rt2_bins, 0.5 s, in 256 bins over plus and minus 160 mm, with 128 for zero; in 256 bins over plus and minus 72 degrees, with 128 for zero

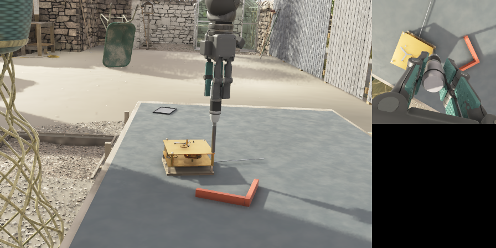R 727 -113 236, 1 0 -100, 38 -92 0, 30. Camera 646 -1186 428, 0 97 -26, 100 1 5

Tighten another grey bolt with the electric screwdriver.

0 128 128 128 128 128 128 233
